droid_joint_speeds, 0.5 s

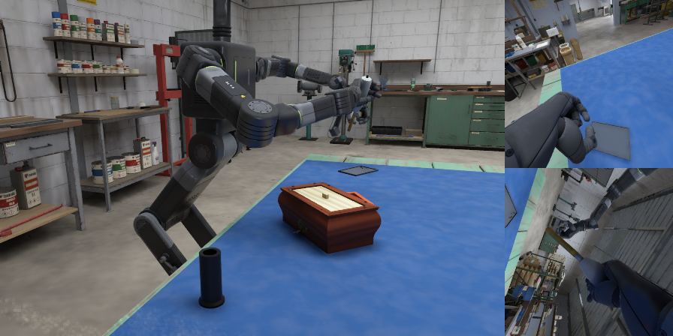R joints 60 32 -68 101 -34 10 27, 521 78 325, 80 59 -8, -55 78 30, 0, tips 18 66 115, 21 78 126, 4 42 122, -12 59 120, -29 65 109. L joints -7 94 -6 105 104 -34 14, 433 408 192, 0 -38 -93, -100 0 0, 1, tips 18 -35 106, 18 -59 108, 7 -43 74, -10 -41 66, -21 -39 60. Torso joints 312. Base. Camera 591 -1251 401, -35 91 -24, 93 36 -1

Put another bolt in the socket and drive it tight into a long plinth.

[0.00, 0.05, 0.02, 0.03, 0.02, 0.02, 0.01, 1.00, 0.000, 0.000, 0.000, 0.000, 0.000, 0.000, 0.000, 0.000, 0.000, 0.000, 0.000, 0.000, 0.000, 0.000, 0.000, 0.17, -0.05, -0.29, -0.16, 0.56, 0.10, -0.28, 0.98, 0.000, 0.003, -0.001, 0.000, -0.003, 0.000, 0.000, 0.000, 0.000, 0.000, 0.000, 0.000, 0.000, 0.000, 0.000, 0.000, 0.000, 0.000, 0.000]
